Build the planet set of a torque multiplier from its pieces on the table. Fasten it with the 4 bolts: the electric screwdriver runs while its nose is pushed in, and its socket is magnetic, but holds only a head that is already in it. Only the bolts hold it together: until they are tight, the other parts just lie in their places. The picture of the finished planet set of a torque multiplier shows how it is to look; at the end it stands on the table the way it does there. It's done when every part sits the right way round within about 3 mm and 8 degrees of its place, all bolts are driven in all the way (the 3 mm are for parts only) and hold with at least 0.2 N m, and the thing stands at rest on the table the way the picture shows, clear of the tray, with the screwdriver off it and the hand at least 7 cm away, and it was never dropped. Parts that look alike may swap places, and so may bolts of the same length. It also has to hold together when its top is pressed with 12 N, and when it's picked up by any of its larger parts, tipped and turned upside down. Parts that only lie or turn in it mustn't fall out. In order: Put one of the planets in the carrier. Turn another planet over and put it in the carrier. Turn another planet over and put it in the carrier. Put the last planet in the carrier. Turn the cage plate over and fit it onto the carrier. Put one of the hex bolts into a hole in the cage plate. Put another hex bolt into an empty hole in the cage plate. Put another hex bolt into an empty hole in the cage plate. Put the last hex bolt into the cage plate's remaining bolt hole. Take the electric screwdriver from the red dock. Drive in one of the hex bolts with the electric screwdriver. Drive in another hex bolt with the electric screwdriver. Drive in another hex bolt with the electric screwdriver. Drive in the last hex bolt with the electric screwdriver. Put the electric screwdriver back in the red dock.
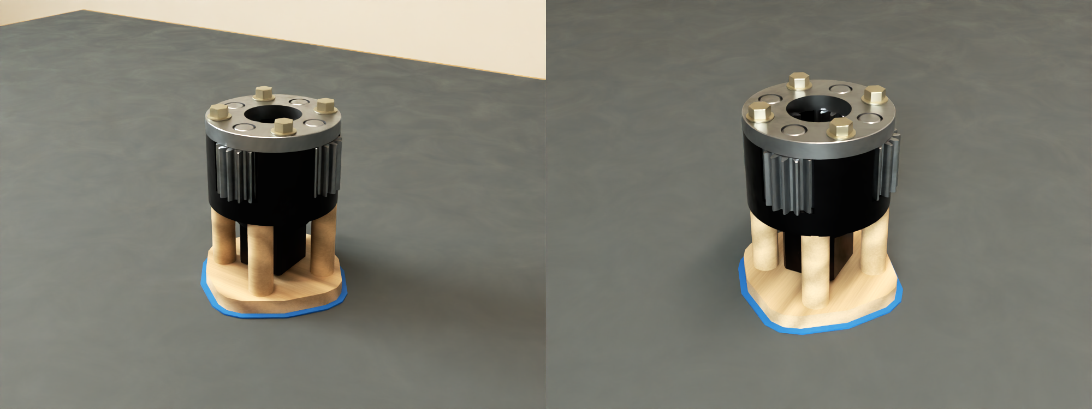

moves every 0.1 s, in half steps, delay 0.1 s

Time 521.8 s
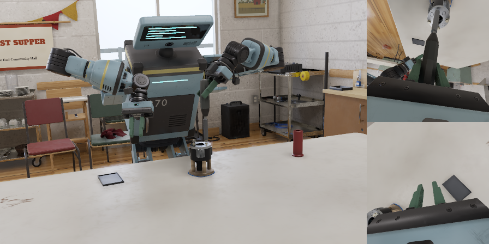C511 R451575590496578437400502509023e381506622 L512544607434570473537499407032e595516683

L500512500
L500514500
R500500500 L498510499
L498510499
L500512500
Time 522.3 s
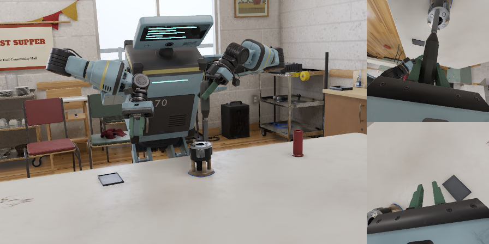C511 R451575590496578437400502509023e381506622 L512545607434570473537500407032e595517682

L500512500
L500512500
L498512499
L498514499
hold
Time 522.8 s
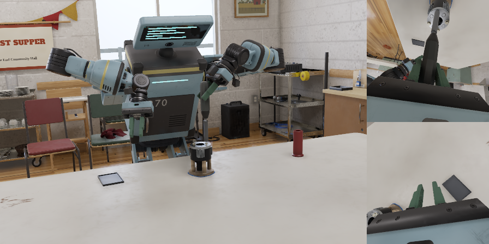C511 R451575590496578437400502509023e381506622 L512545608434570473537499407032e595517682

hold
L500514500
hold
hold
L498514499
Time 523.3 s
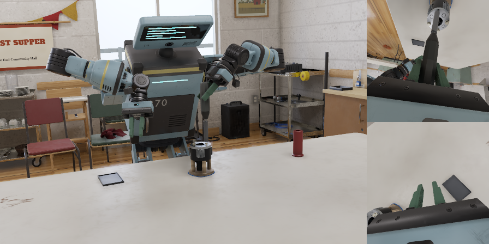C511 R451575590496578437400502509023e381506622 L512546608434570473537499407032e595517683

hold
L500514500
hold
L501514498
hold
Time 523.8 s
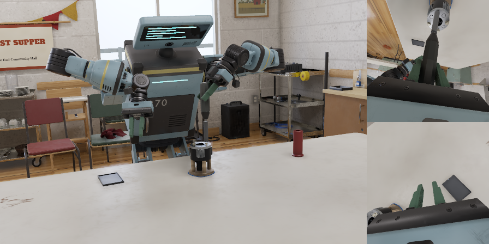C511 R451575590496578437400502509023e381506622 L512546608434570473537499407032e595517683

L498514499
L498514499
hold
hold
L500514500
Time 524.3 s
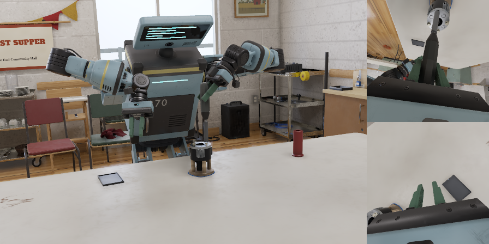C511 R451575590496578437400502509023e381506622 L512546608434570473537499407032e595518682

hold
L500514500
hold
L499514497
hold
